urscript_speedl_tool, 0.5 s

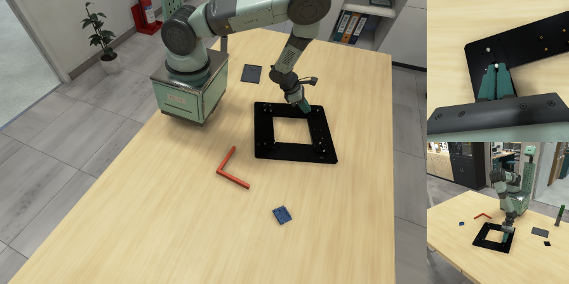R 397 703 723, 64 76 -15, -23 0 -97, 6. Camera 743, -1 79 61, 100 1 0

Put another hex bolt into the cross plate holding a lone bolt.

speedl(in_tool([-0.001, -0.003, 0.004, 0.00, 0.00, 0.00]), a=5)
rq_move(239)
